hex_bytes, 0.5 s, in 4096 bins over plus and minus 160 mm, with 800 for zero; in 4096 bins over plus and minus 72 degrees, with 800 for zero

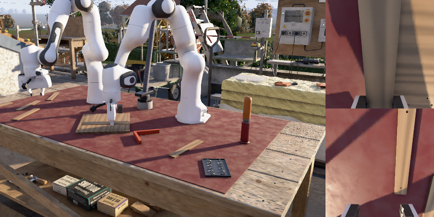R -746 464 1891, 11 99 -2, -97 11 22, 55. L -250 522 1560, -1 100 0, -10 0 99, 33. Camera 1341, 0 28 96, 100 -1 0

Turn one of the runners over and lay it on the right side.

79593582D7788017DF4EE800800800800800800B52
